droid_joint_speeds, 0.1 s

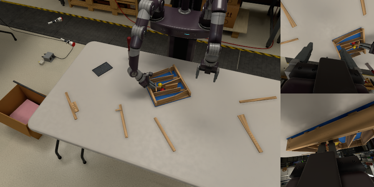R joints 6 72 44 43 47 52 24, 418 -97 48, -22 61 -76, -94 -33 0, 14. L joints 8 37 4 98 0 42 -8, 488 251 331, 0 0 -100, 0 -100 0, 94. Torso joints 846. Base. Camera 1486 212 1372, -58 -23 -78, -32 95 -4

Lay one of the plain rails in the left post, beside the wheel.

[0.01, -0.07, 0.03, 0.05, 0.00, 0.00, -0.01, 0.85, 0.07, -0.01, 0.04, 0.05, 0.00, -0.08, 0.10, 0.00, 0.000, 0.000, 0.000, 0.00]
